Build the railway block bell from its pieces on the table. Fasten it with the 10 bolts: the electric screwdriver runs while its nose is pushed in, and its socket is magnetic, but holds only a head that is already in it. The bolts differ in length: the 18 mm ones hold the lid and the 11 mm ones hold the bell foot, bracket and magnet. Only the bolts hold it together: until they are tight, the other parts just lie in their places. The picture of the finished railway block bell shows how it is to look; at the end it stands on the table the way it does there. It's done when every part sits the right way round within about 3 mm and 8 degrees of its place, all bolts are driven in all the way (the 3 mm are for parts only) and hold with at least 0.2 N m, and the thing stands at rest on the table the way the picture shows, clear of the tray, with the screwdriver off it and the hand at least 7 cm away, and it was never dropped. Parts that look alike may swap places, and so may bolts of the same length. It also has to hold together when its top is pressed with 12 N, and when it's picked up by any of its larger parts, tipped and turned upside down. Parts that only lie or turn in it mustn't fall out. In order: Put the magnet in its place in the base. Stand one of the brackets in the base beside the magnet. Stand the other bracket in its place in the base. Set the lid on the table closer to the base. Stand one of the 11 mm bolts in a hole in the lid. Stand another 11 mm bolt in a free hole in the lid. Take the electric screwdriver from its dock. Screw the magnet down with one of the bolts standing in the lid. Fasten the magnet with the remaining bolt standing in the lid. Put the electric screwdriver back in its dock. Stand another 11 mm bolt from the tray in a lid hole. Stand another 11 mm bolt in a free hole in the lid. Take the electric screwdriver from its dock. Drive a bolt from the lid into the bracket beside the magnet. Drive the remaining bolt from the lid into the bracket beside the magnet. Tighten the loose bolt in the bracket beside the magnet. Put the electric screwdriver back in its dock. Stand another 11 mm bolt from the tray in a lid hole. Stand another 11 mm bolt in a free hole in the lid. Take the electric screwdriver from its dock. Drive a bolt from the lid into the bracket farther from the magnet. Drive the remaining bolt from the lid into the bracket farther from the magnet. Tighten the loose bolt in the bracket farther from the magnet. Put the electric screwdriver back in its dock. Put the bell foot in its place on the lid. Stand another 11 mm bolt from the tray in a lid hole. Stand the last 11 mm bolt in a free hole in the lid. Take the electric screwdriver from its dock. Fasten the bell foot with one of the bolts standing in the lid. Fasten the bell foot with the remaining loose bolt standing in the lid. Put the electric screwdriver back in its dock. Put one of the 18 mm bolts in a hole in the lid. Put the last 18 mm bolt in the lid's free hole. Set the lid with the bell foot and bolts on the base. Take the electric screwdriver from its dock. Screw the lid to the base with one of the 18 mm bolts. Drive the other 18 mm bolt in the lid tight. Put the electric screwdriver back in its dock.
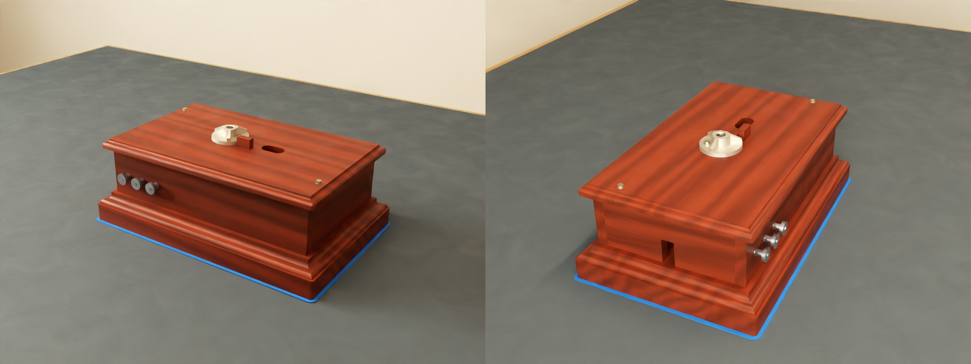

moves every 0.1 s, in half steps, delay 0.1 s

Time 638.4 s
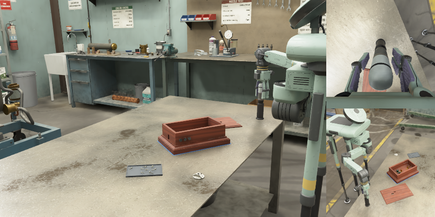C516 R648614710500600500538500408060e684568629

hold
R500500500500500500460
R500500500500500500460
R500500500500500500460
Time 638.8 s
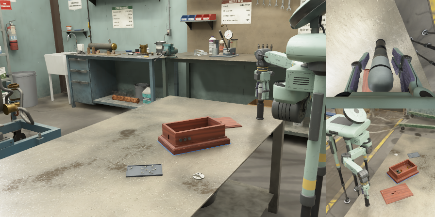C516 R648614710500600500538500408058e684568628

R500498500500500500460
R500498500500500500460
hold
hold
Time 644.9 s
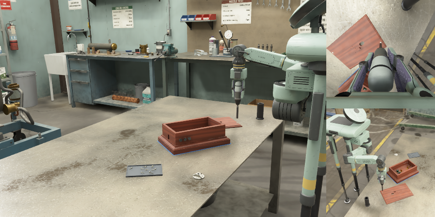C516 R607605683500600500592500462035e679566632

R502530501
R502530501
R500524500
R500514500
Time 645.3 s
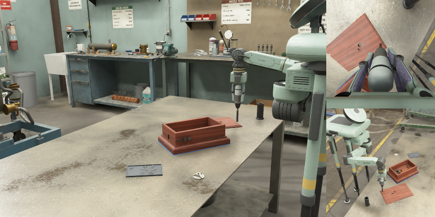C516 R607611683500600500592500462035e680569632

R501508498
R500510500
hold
hold
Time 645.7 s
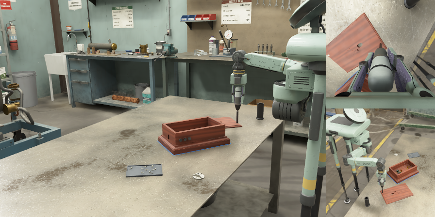C516 R607613683500600500592500462035e680570632

hold
hold
hold
hold
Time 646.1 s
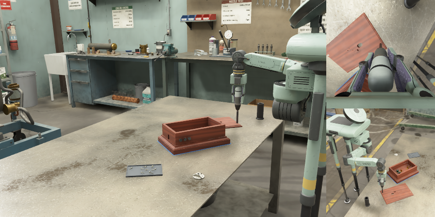C516 R607613683500600500592500462035e680570632

hold
hold
hold
hold
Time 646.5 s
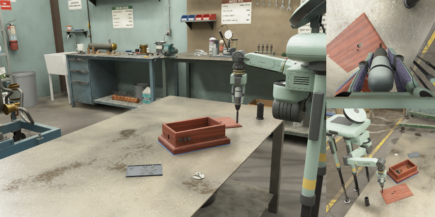C516 R607613683500600500592500462035e680570632

R500504500
R500498500
R500494500500488500500
R500494500500468500500
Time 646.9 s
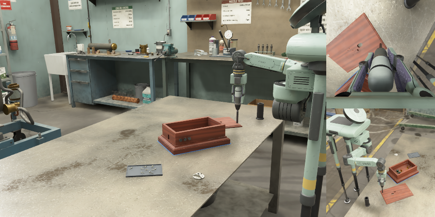C516 R607613683500600500592500462035e680570632

R500494500500448500500e498484495
R498494499500430500500
R500496500500438500500
R500500500500464500500
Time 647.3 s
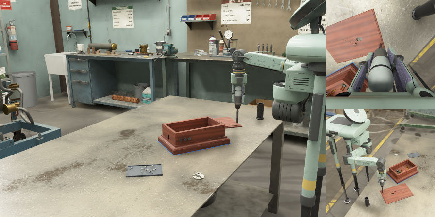C516 R607612683500600500600500497035e680569632

R500504500
R500506500500498500500
R500508500
R500506500
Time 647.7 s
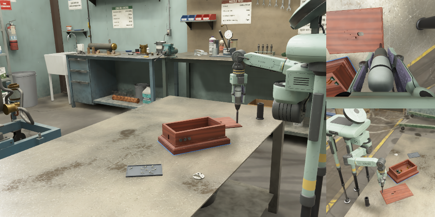C516 R607613683500600500599500513035e680570632

R500506500
R500506500
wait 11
R500504500
R500502500
R500498500
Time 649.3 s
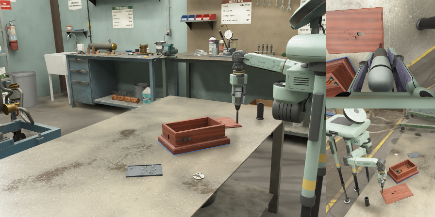C516 R607613683500600500599500514035e680570632

R500492500
R500486500
R500478500
R499472497
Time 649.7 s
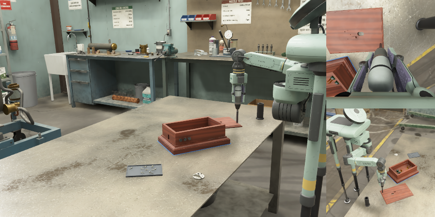C516 R607611683500600500599500513035e679569632

R494466493500496500500
R484456487500488500500
R470448478500480500500
R455440466500474500500
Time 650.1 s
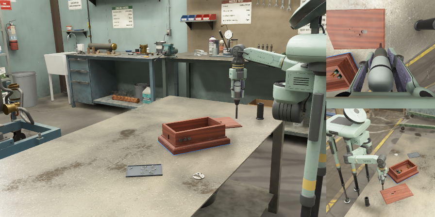C516 R605604681500600500598500519035e678566632

R443440454500470500500
R431442445500466500500
R425452439500466500500
R424460436500468500500
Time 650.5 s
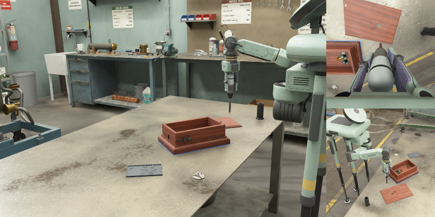C516 R592592671500600500591500541035e671560634

R421464437500468500500
R424470441500470500500
R421476437500470500500
R420480435500466500500
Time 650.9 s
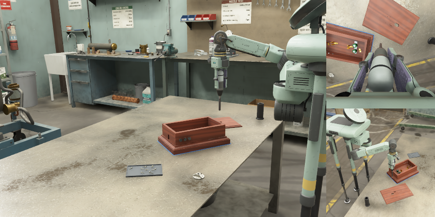C516 R575585657501600500579499562035e659555637

R419486432499464502500
R420498435499466502500
R423512438500464500500
R435526447500466500500
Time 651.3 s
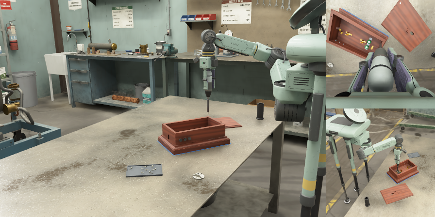C516 R555584641501600500557499582035e640552640

R451540462499472502500
R469550475499480502500
R485554488497490501500
R495550496
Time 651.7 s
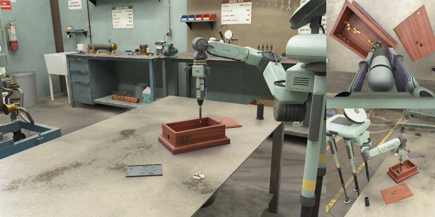C516 R548595635500600500543500590035e634557643

R500540500500498500500
R502526501
R502514501
R500504500
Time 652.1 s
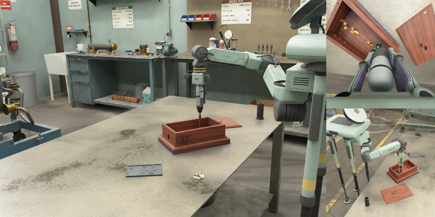C516 R547601635500600500542500591035e635560644

R500500500
hold
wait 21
R501498496
hold
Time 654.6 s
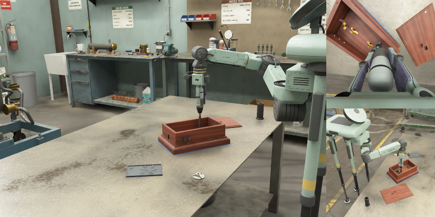C516 R547602635500600500543500591035e635561644

hold
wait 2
R501500498
R501504498
R502506501
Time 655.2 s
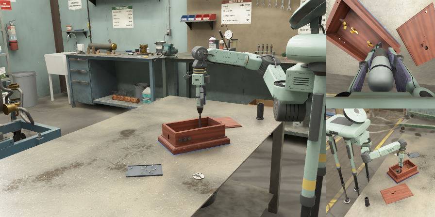C516 R548602634500600500542500591035e635561644

hold
R500498500
hold
hold
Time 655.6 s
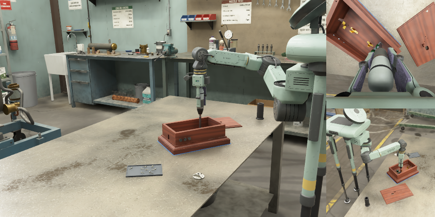C516 R548603635500600500543500591035e636561644

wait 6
R500498500
hold
R500502500
R500504500
R500506500
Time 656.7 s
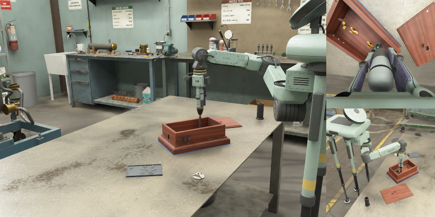C516 R548604634500600500542500591035e635561644

R500506500
R500506500
R500508500
hold
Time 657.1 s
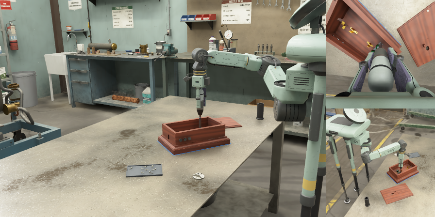C516 R548605634500600500542500591035e635562644

R500506500
hold
R500506500
hold
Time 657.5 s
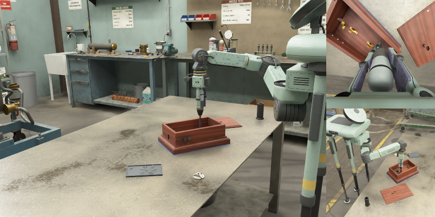C516 R548605634500600500542500591035e636562644

R500506500
hold
R500506500
hold
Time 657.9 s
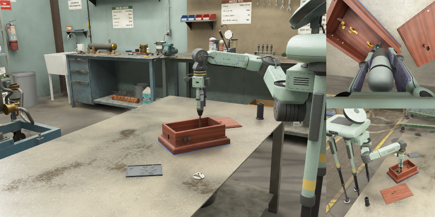C516 R548605634500600500542500591035e636562644

R500506500
hold
R500508500
hold
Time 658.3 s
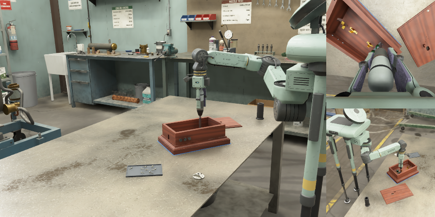C516 R548605634500600500542500591035e636562644

hold
hold
hold
hold
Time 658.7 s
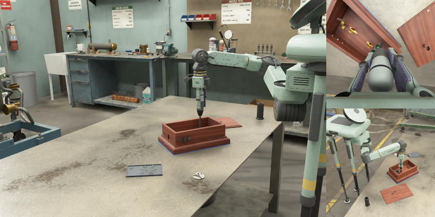C516 R548605634500600500542500591035e636562644

hold
hold
hold
R500506500
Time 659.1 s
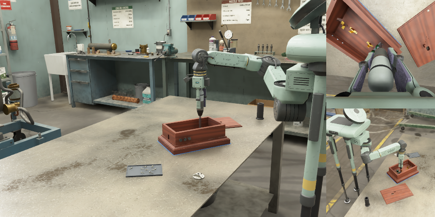C516 R548605634500600500542500591035e636562644

hold
hold
R500506500
hold
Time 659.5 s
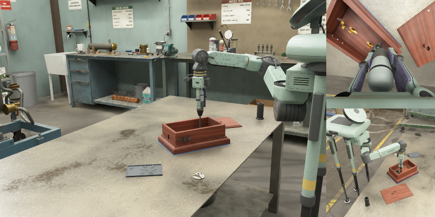C516 R548605634500600500542500591035e636562644

R500508500
hold
hold
hold
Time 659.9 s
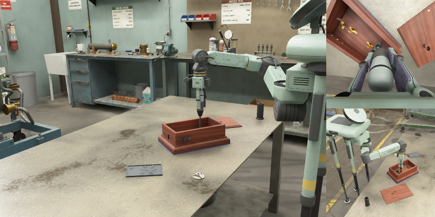C516 R548606634500600500542500591035e636562644

hold
hold
R500508500
hold
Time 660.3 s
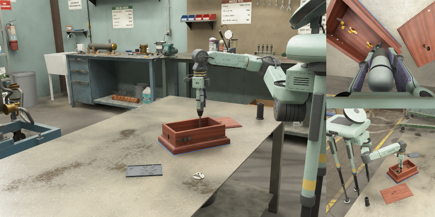C516 R548606634500600500542500591035e636562644

hold
hold
hold
hold
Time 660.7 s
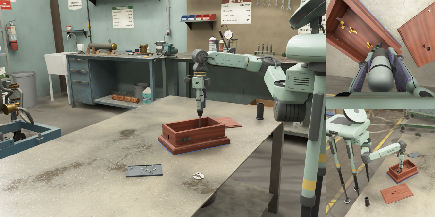C516 R548606634500600500542500591035e636563645

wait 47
R500504500
R500500500
R500494500
R500488500
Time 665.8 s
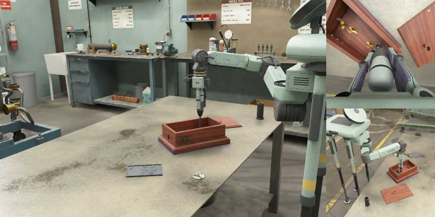C516 R548605634500600500543500591035e636562644

R500480500
R499466502500502500500
R499456508500504500500
R497446520500510500500
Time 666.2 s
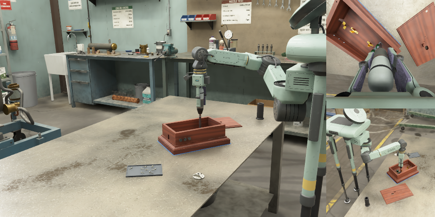C516 R548602635500600500543500590035e635560644

R494436538500518500500
R491434557500524500500
R487442572500526500500
R486456587502530501500
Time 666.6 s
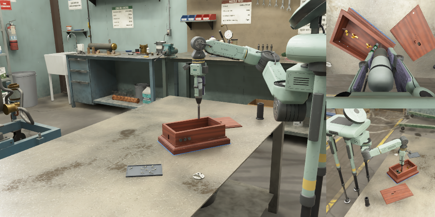C516 R546589643500600499554500584035e633555641

R484472597502532501500
R483488599502530501500
R484502601503530499500
R486516604502532501500
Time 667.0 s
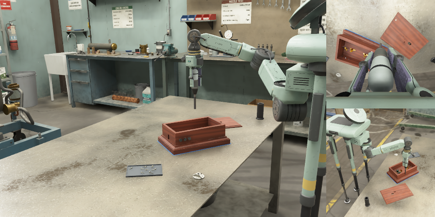C516 R543583663500600499571501570035e624552640

R484532601504532501500
R486546591504530501500
R489558577503528499500
R491564561503524499500
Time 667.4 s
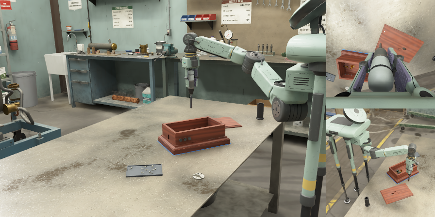C516 R540589684500600499585501552035e613556640

R492560544502518501500
R495552530502514501500
R498536516502508501500
R500520506502504501500
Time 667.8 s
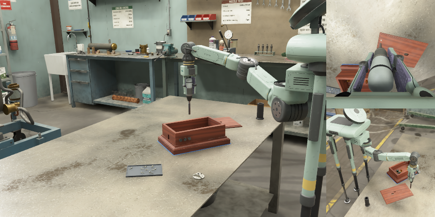C516 R538602694500600499592500539035e608563642

R501508503
R499504502
R500500500
hold
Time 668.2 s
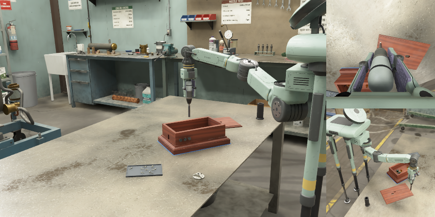C516 R538605695500600500593500537035e609565642

hold
hold
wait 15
R500504500
R500516500
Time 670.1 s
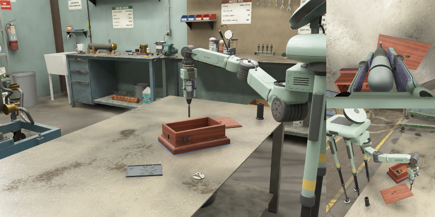C516 R538605695500600500593500537035e609565642

R501526498
R501532498
R500526500
R500518500
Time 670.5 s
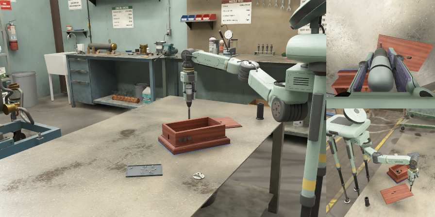C516 R538611695500600500593500537035e611567644

R500510500
R500510500
hold
R500508500
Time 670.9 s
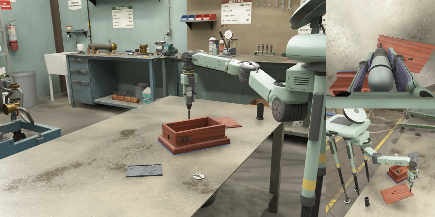C516 R538613695500600500593500537035e611569644

hold
hold
hold
hold
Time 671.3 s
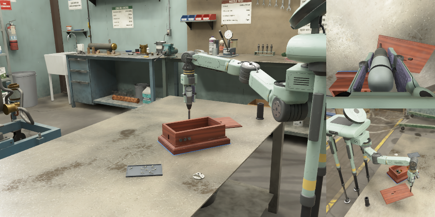C516 R538613695500600500593500537035e611569644

hold
hold
hold
hold
